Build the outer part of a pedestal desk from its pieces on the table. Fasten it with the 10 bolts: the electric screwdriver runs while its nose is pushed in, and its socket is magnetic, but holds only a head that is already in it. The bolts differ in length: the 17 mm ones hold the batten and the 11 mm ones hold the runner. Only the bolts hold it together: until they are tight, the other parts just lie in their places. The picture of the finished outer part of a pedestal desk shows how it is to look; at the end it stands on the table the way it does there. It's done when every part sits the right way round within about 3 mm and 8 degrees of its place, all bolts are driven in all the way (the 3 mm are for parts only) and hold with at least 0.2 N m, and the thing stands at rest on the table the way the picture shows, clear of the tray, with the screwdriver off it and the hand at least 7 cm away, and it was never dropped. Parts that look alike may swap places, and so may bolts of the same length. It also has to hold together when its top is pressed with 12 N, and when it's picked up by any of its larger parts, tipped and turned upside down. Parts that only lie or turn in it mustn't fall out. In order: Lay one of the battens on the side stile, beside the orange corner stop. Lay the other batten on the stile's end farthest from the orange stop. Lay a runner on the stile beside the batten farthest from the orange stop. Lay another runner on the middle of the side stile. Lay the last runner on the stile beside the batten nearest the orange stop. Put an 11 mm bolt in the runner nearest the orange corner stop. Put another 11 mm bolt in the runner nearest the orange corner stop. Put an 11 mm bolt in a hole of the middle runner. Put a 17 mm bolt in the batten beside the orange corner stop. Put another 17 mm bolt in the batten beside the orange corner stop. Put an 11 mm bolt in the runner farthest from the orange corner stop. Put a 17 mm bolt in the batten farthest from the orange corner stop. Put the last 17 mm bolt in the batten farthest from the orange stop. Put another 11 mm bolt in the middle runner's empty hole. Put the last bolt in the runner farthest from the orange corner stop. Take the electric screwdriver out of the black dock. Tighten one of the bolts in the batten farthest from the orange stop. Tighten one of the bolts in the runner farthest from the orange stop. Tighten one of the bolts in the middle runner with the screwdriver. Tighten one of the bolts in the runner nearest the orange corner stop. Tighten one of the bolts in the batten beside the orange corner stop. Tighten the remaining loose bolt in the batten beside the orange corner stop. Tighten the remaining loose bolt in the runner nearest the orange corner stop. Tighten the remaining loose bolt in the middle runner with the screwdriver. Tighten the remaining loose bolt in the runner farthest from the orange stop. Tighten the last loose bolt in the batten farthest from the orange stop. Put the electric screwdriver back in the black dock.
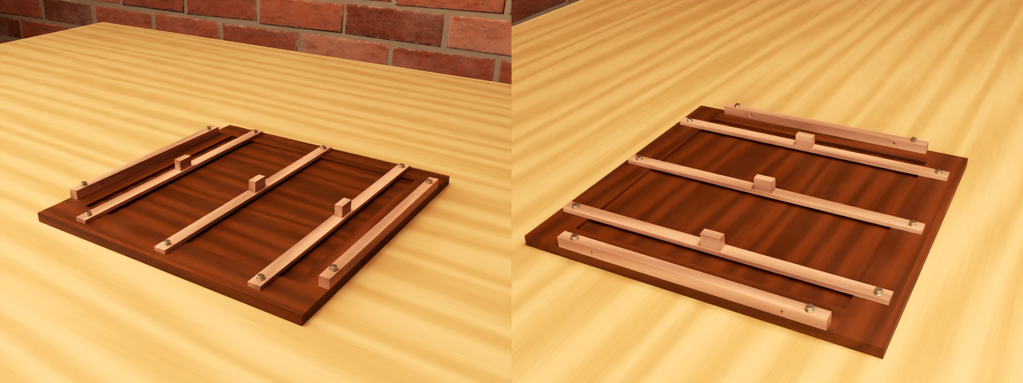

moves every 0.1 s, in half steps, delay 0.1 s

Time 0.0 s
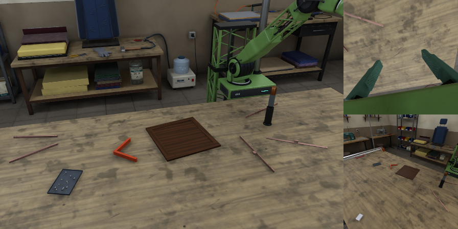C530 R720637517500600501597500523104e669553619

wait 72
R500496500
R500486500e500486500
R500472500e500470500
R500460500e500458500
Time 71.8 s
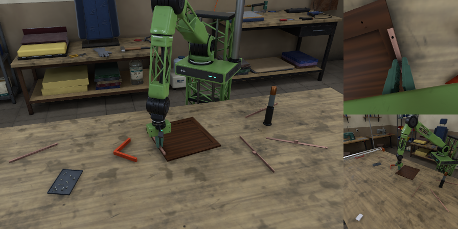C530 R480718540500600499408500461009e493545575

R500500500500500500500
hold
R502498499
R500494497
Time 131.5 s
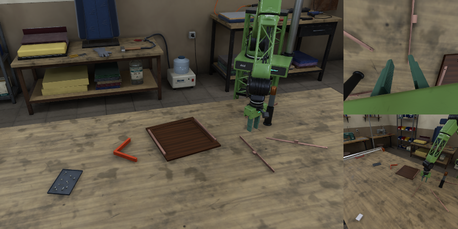C530 R597700553500600500417500444036e610533602

hold
R500500500500498500500
R500502494500492500500
R499504487500482500500
R501508477500464500500
R503510470500450500500
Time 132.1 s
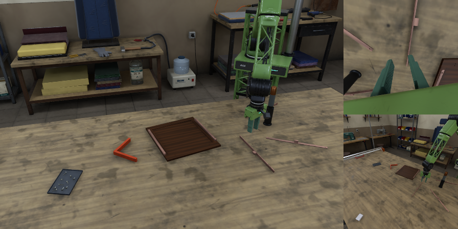C530 R597701551500600500423500436036e611534601

R505510463500442500500
R504512459500436500500
R503514458500432500500
R503516458500432500503
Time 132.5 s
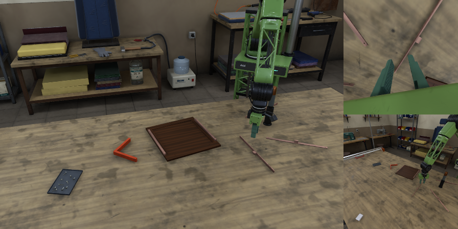C530 R598703543500600500458500409036e612538598

R504512456500434500503
R504512459500434500503
R504514462500438500496
R504512468499448498500
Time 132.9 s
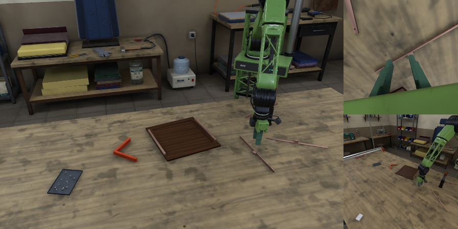C530 R599707534501600501506501400039e613544594

R501506477499462498500
R501504486498476501500
hold
R502502499500498500500
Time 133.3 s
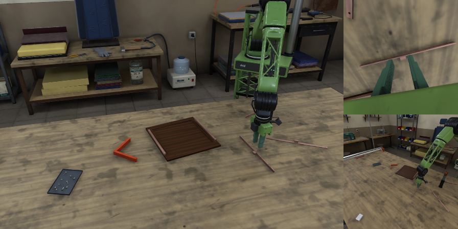C530 R599708530500600500531500405035e613547591

hold
hold
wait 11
R499502498
R495506497
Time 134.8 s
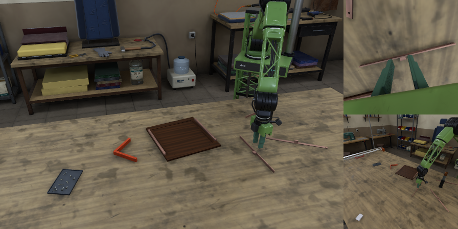C530 R599708530501600501531500405035e613548591

R489512496
R481520493
R478528490
R479534489
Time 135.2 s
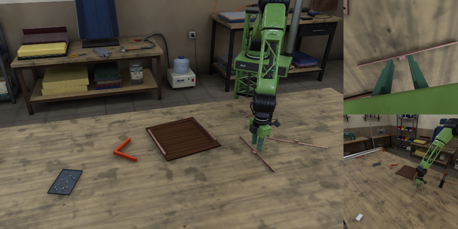C530 R597711529501600501531500405035e612550590

R486534493
R495526497
R503516500
R510508502
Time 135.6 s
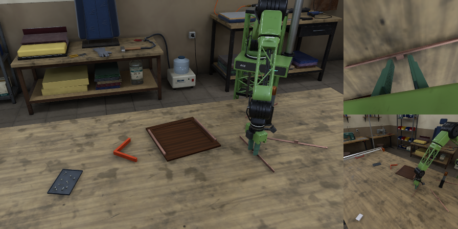C530 R594717527501600501531500405035e609556587

R511504504
R514500504
R515500505
R515496505
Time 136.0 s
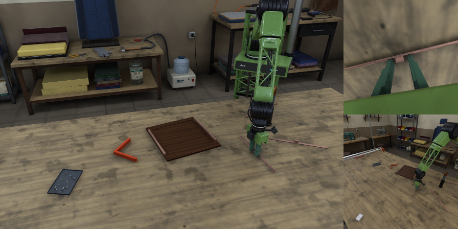C530 R596718528501600501531500405035e610556587

R514492507
R511480504
R507470502
R503464500
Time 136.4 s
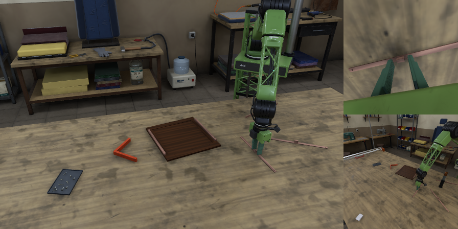C530 R599716529501600501531500405035e612554588

R500464500
R500472500
R500480500
R500490500
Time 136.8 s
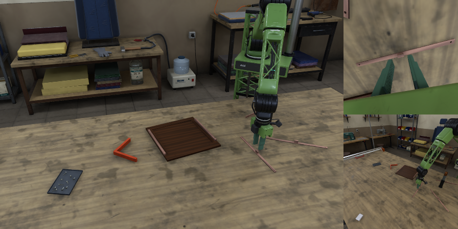C530 R599709529501600500531500405035e613549590

hold
hold
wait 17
R500502500500500500497
R500510500
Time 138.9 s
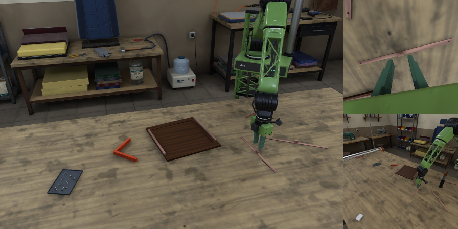C530 R599708529501600501531500405035e613548591

R500520500500500500497
R500534500
R500540500
R500540500500498500500
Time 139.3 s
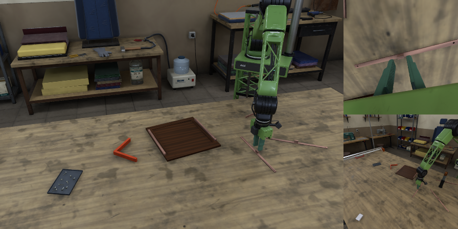C530 R599713529501600501531500405029e613551589

R500532500
R500518500
R500510500500500500503
hold
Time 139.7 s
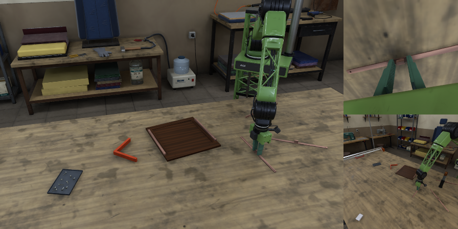C530 R599719529501600501532500405029e613556587

hold
R500502500500500500496
R500502500500500500478
hold
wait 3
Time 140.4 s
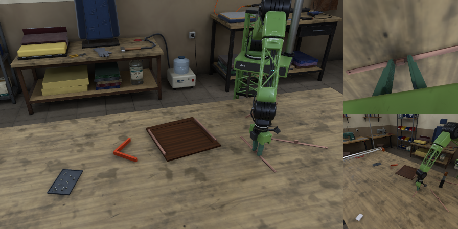C530 R599719529501600500532500405032e612556586

hold
hold
hold
hold
R500500500500500500504
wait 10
R500498500
R500490500
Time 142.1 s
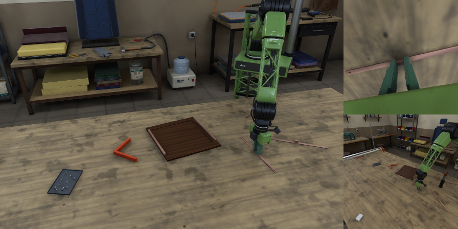C530 R599719529501600501532500405017e612556586

R500480500
R497464503
R490454506
R473456518
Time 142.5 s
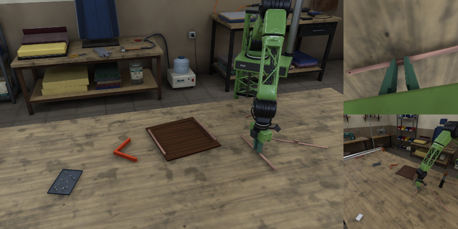C530 R599715529501600501532500405017e613553588

R454468530
R435480541500498500500
R422490550500496500500
R416498555
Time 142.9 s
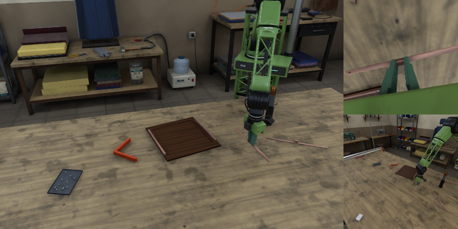C530 R590708535501600500532500405017e607546594

R413500555500498500500
R413498555500496500500
R413500555
R414500554501498502500
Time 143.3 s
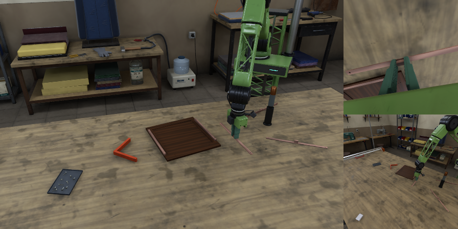C530 R572708547501600500535500406017e593543600

R414500557501496502500
R413500555
R411498557500498500500
R413498555500498500500
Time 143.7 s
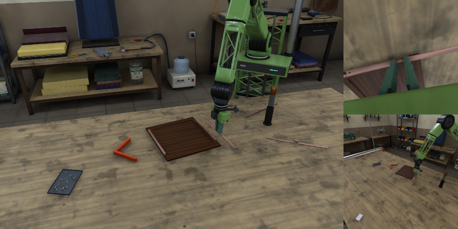C530 R553707559501600500537500407017e579542607

R416500555500496500500
R425506548
R438514539
R459522526501498502500
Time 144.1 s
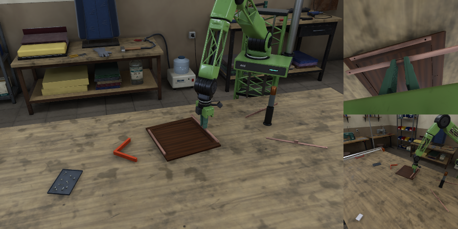C530 R536708570501600500539499408017e566542615

R476526515
R491522505
R497514500
R500508500
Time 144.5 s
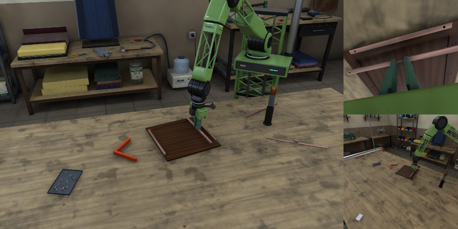C530 R530713574501600501540500408017e560546616

hold
R500500500
hold
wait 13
R500504500
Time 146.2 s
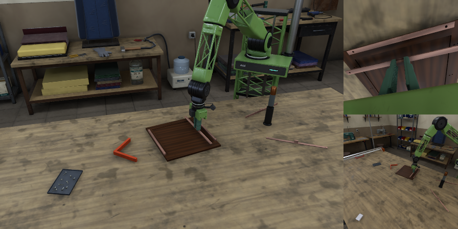C530 R530713574501600501540500408017e560546616

R501508502
R503510500
R503512500
R503512500
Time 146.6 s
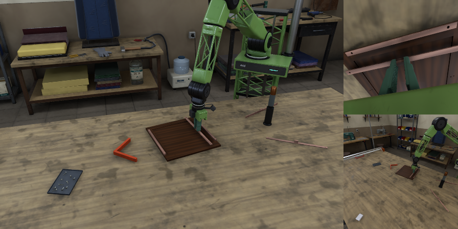C530 R530715574501600501540500408017e560547615

R503510500
hold
R500502500
hold
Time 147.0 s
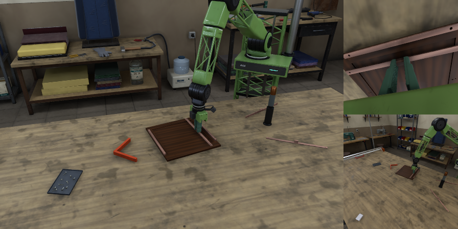C530 R530717574501600501540500408017e559549614

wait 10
R500500500500500500514
R500500500500500500509
hold
hold
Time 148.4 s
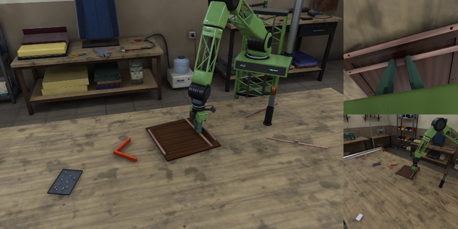C530 R530717574501600501540500408026e559549614

hold
R500494500
R500486500500500500507
R500470500
R500460500500500500506
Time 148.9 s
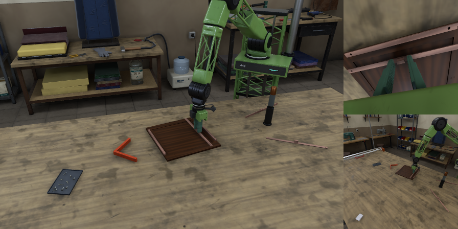C530 R530715574501600501540500408033e560548615

R500460500
R500470500
R500484500
R500494500
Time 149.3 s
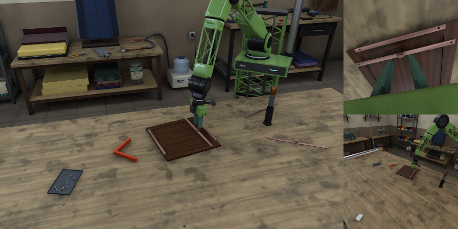C530 R530707574501600500540500408036e562542618

hold
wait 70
R500498500
R500484500
R500472500
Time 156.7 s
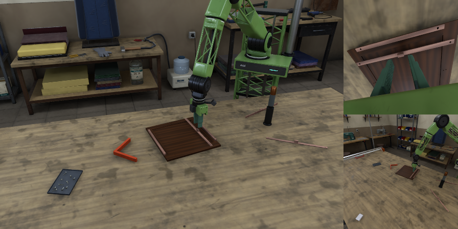C530 R530707574501600501540500408036e562541618

R500464500
R500468500
R500480500
hold
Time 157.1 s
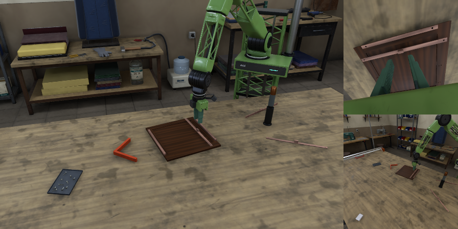C530 R530700574501600500540500408036e564537621

hold
hold
hold
B498503506
B493509520
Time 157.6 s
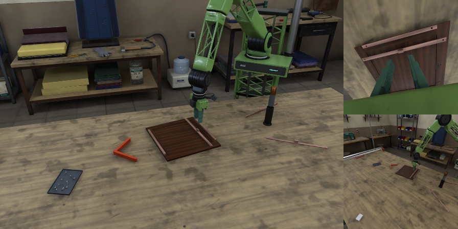C530 R530699574501600501540500408036e564536621

B485517537
B480525552
B477531562
B477534567
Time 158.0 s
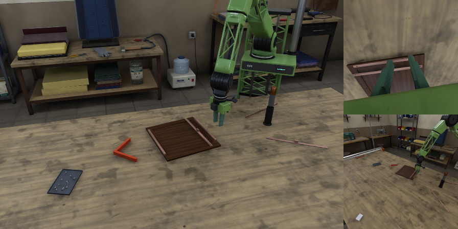C530 R562699563501600501550500414036e585536615

B479534566
B483531559
B488525546
B493517530
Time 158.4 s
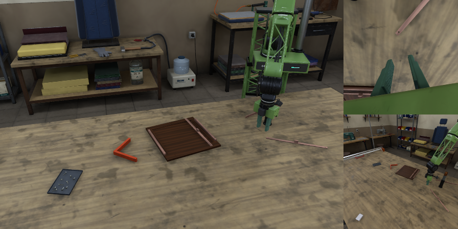C530 R615699552500600501565501424036e629536607

B498507513
hold
hold
hold
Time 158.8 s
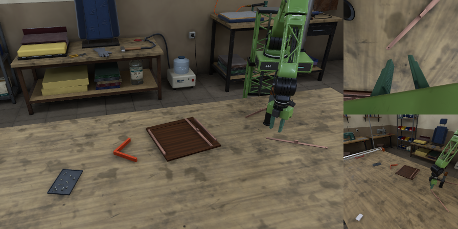C530 R625700550500600501568500427036e642536606

hold
hold
hold
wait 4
R503500500500498500500
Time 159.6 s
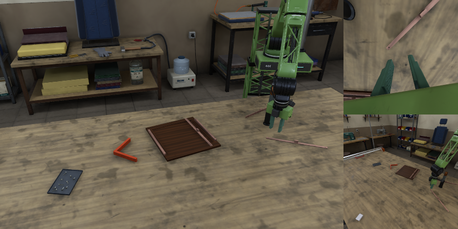C530 R625699550500600501568500427036e641536606

R513504499500494500500
R530508501500488500503
R554514501500478500503
R572518500500468500503
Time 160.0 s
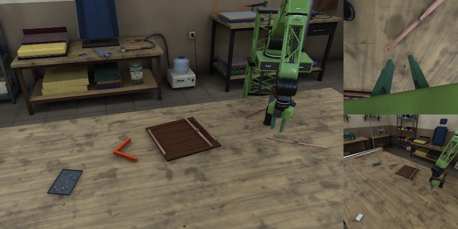C530 R628700550500600501571500430037e643536605

R586522501500460500495
R592524502500458500500
R589522502500462500500
R576520502500468500500
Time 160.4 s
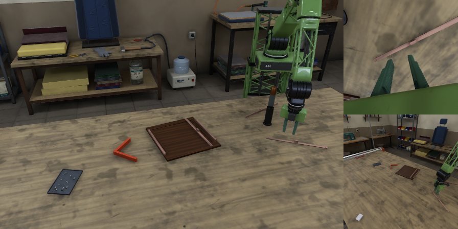C530 R646705550500600501588500452035e655538602

R552514502500476500500
R531508502502486499500
R514504501
R504500499499498498500
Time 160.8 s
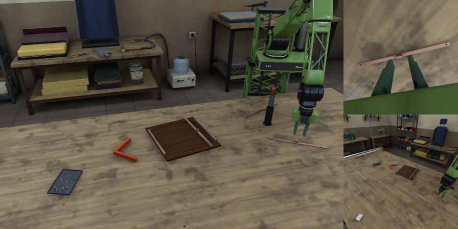C530 R658708551500600501595500469035e664540599

hold
R498500501500500500500
hold
R500500500
